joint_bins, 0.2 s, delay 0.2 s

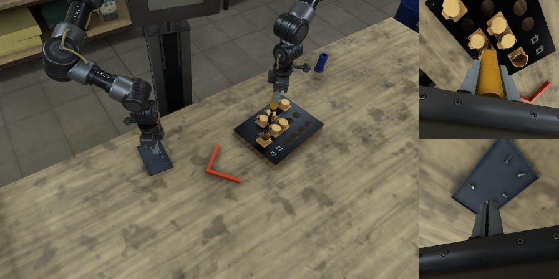R joints 81 29 -109 92 -62 -11 88, 535 -207 61, 9 6 -99, -90 43 -6, 2. L joints 108 32 -126 104 -61 8 44, 520 271 191, 0 0 -100, 91 -42 0, 30. Torso joints 773. Base. Camera 1242 -256 1047, -56 21 -80, 31 95 3

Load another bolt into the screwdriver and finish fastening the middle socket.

127 133 123 135 151 124 88 0 128 128 128 128 128 128 128 0 129 128 128 128
